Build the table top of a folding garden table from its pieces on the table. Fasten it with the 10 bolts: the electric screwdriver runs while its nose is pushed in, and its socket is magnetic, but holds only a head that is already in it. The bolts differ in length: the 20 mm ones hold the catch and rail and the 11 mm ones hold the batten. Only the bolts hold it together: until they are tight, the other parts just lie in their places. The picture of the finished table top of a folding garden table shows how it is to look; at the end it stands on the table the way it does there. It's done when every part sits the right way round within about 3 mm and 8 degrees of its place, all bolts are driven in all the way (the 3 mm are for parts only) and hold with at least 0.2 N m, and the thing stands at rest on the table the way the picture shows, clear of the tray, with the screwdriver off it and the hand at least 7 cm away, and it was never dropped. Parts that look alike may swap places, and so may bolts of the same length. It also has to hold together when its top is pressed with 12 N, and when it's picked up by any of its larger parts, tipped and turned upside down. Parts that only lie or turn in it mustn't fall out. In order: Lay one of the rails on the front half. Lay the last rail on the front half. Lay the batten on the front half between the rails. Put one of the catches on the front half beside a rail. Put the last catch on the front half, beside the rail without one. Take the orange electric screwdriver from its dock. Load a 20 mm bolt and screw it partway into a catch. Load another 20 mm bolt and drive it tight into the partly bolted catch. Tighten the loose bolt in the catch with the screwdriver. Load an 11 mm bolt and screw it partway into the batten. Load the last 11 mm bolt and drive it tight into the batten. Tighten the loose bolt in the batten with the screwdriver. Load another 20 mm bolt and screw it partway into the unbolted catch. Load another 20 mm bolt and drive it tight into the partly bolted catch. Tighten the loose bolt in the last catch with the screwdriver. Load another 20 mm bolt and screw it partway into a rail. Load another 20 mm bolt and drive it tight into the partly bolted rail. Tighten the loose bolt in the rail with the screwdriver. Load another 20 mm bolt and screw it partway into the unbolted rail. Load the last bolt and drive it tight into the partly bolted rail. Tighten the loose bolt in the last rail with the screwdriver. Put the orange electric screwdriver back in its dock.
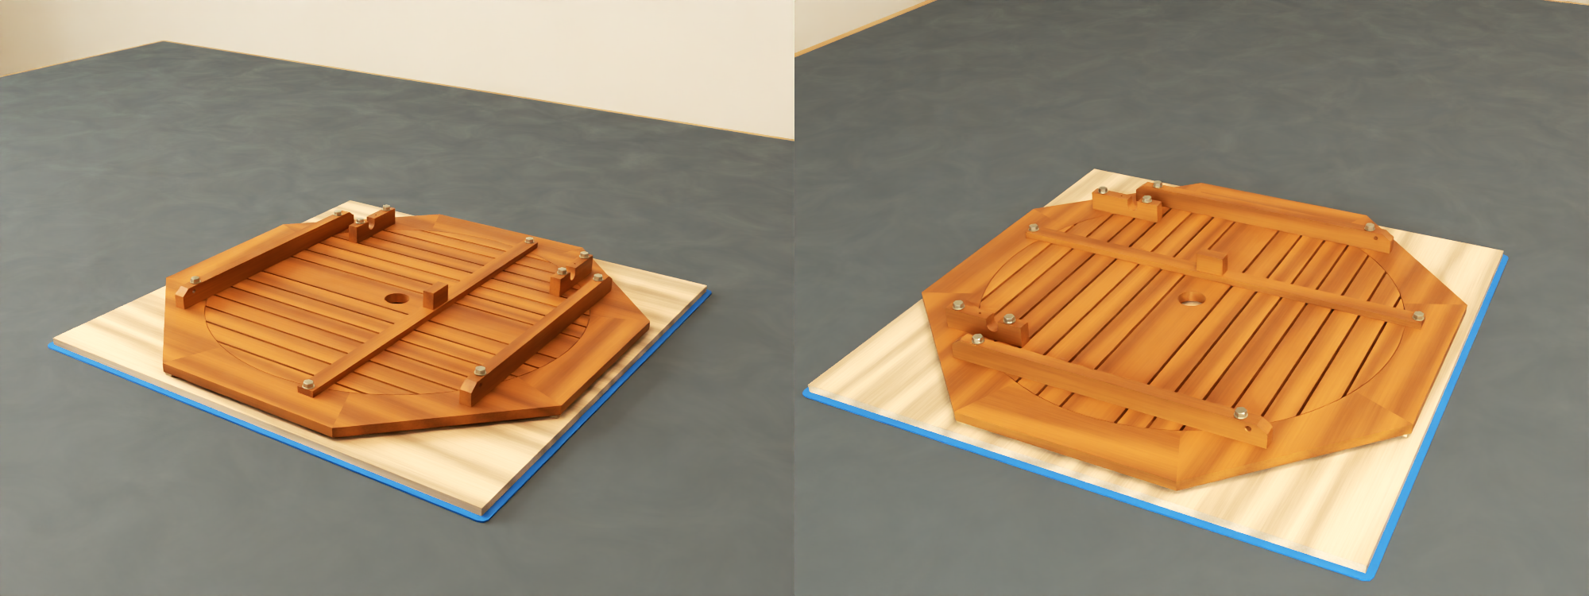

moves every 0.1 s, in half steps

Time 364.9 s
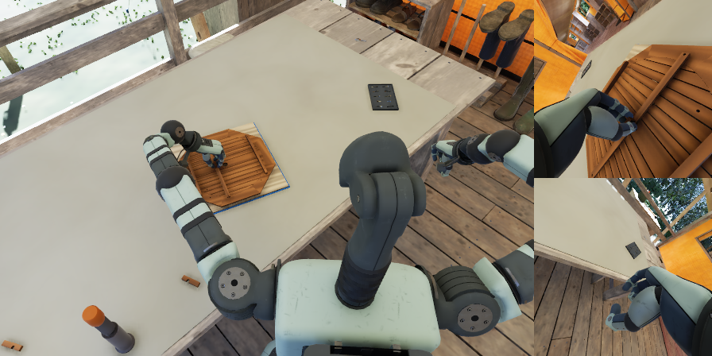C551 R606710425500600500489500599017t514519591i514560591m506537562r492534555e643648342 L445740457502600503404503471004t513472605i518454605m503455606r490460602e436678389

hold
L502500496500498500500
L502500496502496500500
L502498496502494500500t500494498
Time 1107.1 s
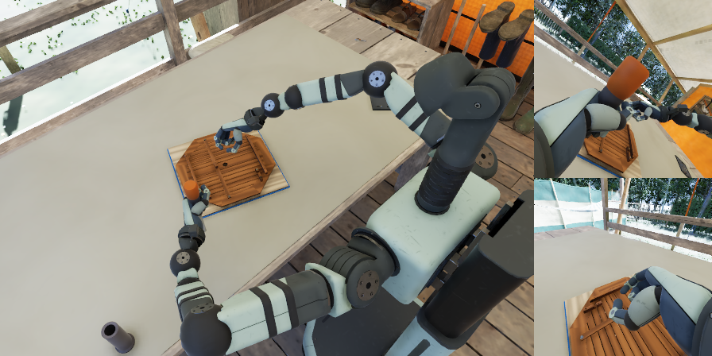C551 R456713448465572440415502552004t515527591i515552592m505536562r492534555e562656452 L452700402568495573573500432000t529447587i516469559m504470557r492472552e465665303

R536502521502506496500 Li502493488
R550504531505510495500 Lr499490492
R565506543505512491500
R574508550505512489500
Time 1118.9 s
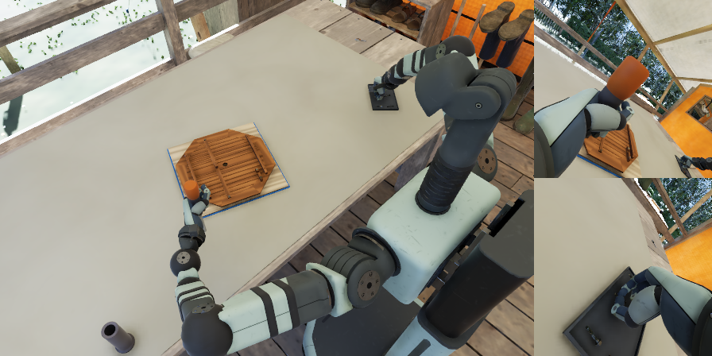C551 R593748544500600500490500600000t515533590i516544592m505537554r492536548e613651471 L452700402568495573573500432000t529447587i517469558m505470558r492472552e465665303

hold
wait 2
R502498498t500502499i501497498
R502494498m500500501r500500501
R502488498
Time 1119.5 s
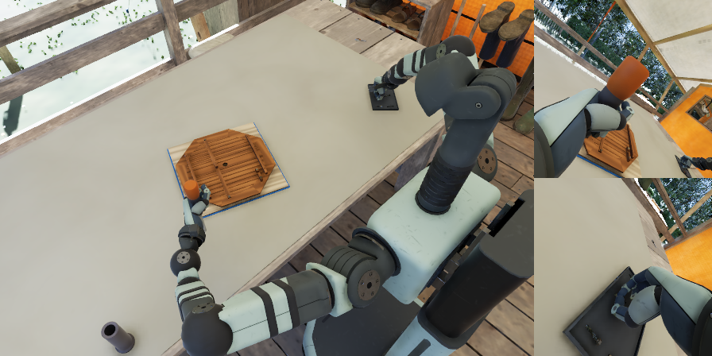C551 R593748544500600500490500600000t515533590i516544592m505537554r492536548e613651470 L452700402568495573573500432000t529447587i517469558m505470558r492472552e465665303

R500478498t500501500m500500502r500499502
R500472498i500498499
R502472498m500500502r500499502
R502480498
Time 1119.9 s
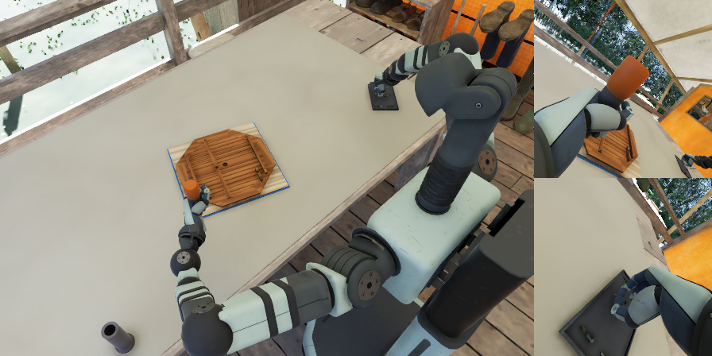C551 R593743544500600500490500600000t515532591i516543592m505537556r492535550e613647469 L452700402568495573573500432000t529447587i517469558m505470558r492472552e465665303

R502488500m500499502
Rr500500501
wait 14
Lr500490492
hold
Ri500499499
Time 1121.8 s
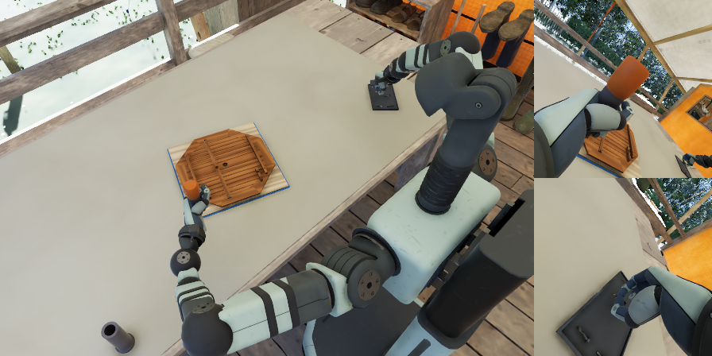C551 R593741544500600500490500600000t515532591i516543592m505536558r492534552e614647468 L452700402568495573573500432000t529447587i517469558m505470558r492472552e465665303

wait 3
Rm500500501
Lr499490492
hold
hold
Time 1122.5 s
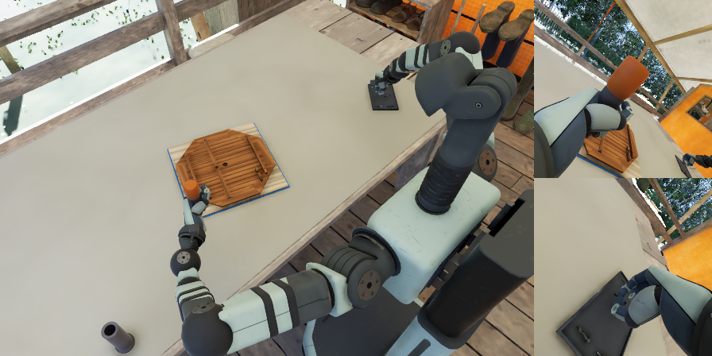C551 R593741544500600500490500600000t515533591i516544591m505536559r492534552e614647468 L452700402568495573573500432000t529447587i517469558m505470558r492472552e465665303

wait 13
Li502493488
hold
hold
Lr499490493
hold
hold
hold
hold
hold
hold
Lr499490492
Li501492488
hold
hold
R502494498 L506496499
R500484498 L512494502504502502500
R495474493498502500500 L523490509507504507500
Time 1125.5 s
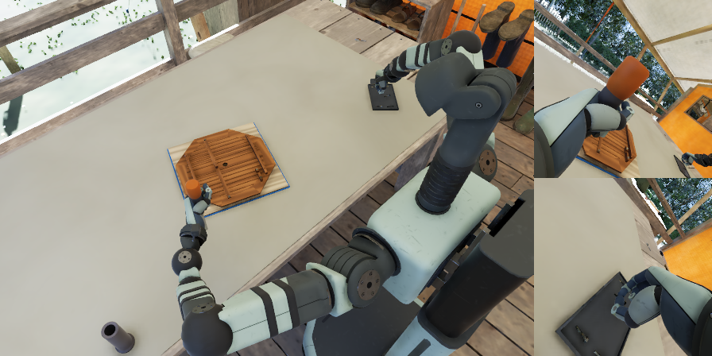C551 R593739544500600500491500600000t515533591i516544591m505536559r492534552e614646468 L454700402569495572572502431000t529447587i517469558m505470558r492472552e465666303

R486470486494508501500 L536488515511504509500
R477472477488514502500 L553484523517506512500
R471476472485518504500 L567482531522510515500
R469482472483518504500 L578482536526512517500
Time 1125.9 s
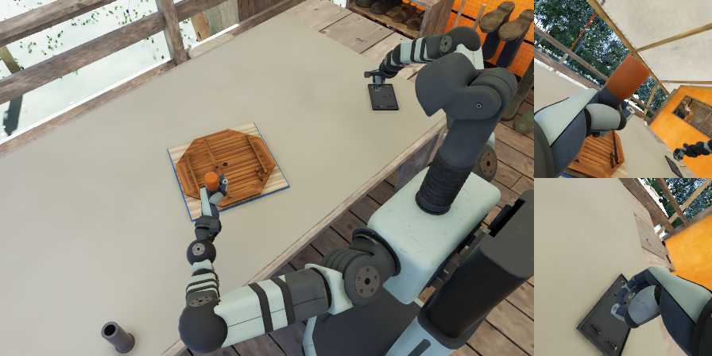C551 R588734540498600492499508600000t515533591i516544591m505536559r492534552e611642465 L464697407573492568568516429000t529447587i517469558m505470558r492472552e463668306

R469484472483518504500 L586480539528512520500
R472482470483520504500 L589480542528512520500
R470480470483520504500 L589480542530512520500m499491489
R470482470483520504500 L589478544530512520500e484526579
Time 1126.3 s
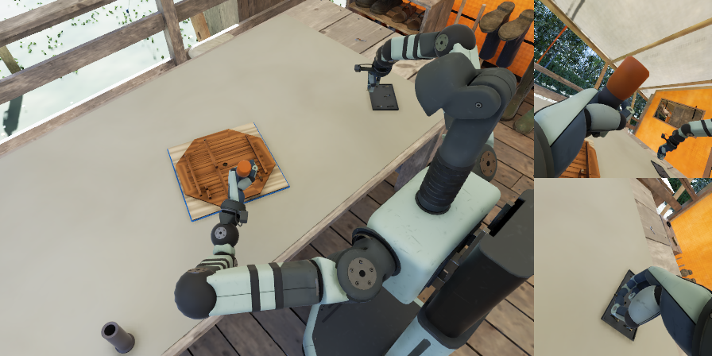C551 R580730532492598479515522596000t515533591i516544591m505536559r492534552e606639463 L485693417581489558557543430000t529447587i517469558m504470558r492472552e458672322

R470482470483518504500i500498499 L589476544530512520500e489534569
R470482470483518504500 L587476542528512520500e493534568
R470482470483518504500 L586476537528512520500m500491489e498532566
R470482470483518504500e480496499 L586476539528512520500
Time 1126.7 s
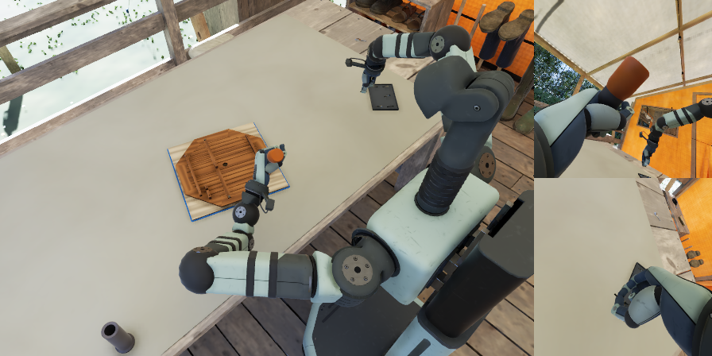C551 R573727526486594469527534590000t515533591i516544591m505536559r492534552e602638461 L504688426587489548543565437000t529447587i517469558m504470558r492472552e457679336

R468480470483520504500 L587478542530512520500m501491489e507526584
R468482470483520504500e478498501 L589480542530512520500e514530580
R469484472483518504500 L585480541528512520500
R469480472485518504500 L586472537529512522500
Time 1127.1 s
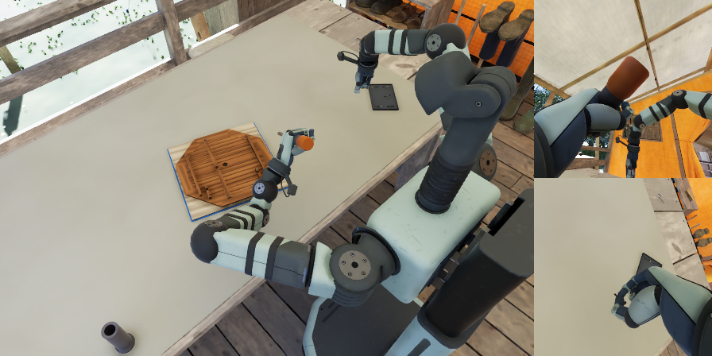C551 R565723520478589461539545580000t515533591i516544591m505536559r492534552e599637461 L523683435592493538527583451000t529447587i517469558m505470557r492472552e459683354

R472488470483518504500 L588478540527512522500
R472484470483518504500 L584476539528512520500m500491490
R470484470483518504500 L580478537528512518500
R470482470483520504500 L571480531524510517500
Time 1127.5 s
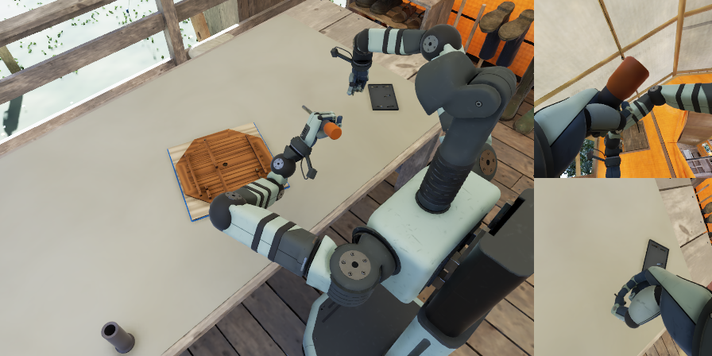C551 R558720513469583454548556568000t515533591i516544591m505536559r492534552e596637461 L541679444596498529511594468000t529447587i517469558m505470558r492472552e468682373

R470482470483520504500 L559484526518508514500
R470480468485518504500 L542488518513506510500
R470480466485518504500 L527492510509502507500
R470480466483518504500 L514494502505500505500
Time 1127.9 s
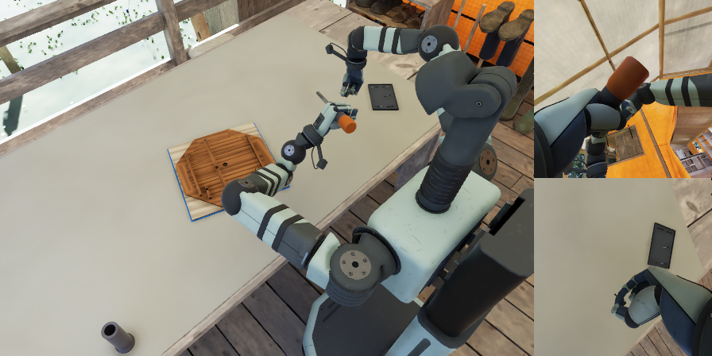C551 R551716507460576449555564553000t515533591i516544591m505536559r492534552e595637460 L549677448597502525504597477000t529447587i517469558m505470558r492472552e474682381

R468480466483518504500
R468482468483520504500
R468482466483520504500
R470482466483518504500
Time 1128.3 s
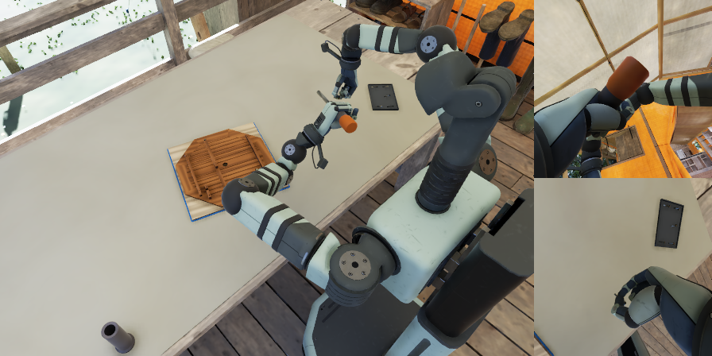C551 R544712500450568447559572536000t515533591i516544591m505536559r492534552e594638460 L549677448597502525504597477000t529447587i517469558m505470558r492472552e474681382

R470482466483518504500
R470482466483520504500
R470482466483518504500
R472482466483518504500
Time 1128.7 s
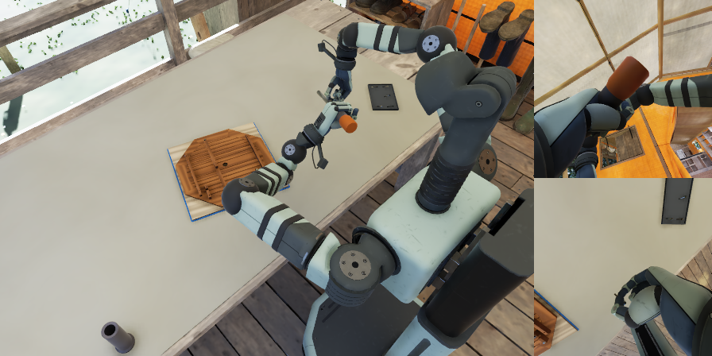C551 R537708493441560447561577519000t515533591i516544591m505536559r492534552e594638461 L549677448597502525504597477000t529447587i517469558m505470558r492472552e474681382

R470482468485518504500
R468482466483520504500
R468482466483520504500
R470482466483518504500
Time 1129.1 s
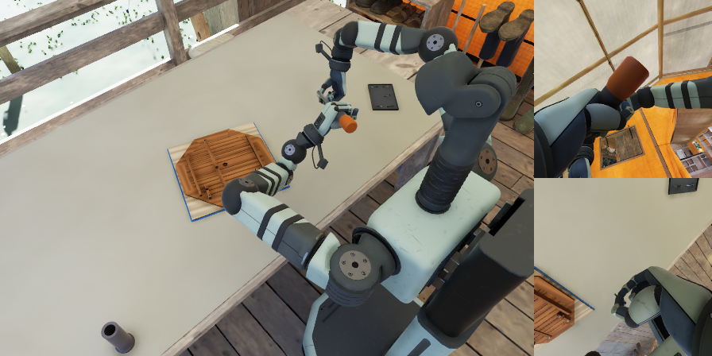C551 R531705488432553449561580502000t515533591i516544591m505536559r492534552e596640462 L549677448597502525504597477000t529447587i517469558m505470558r492472552e474681382

R468482466485518504500
R468482466485518504500
R472484468485518504500
R477488473487514504500
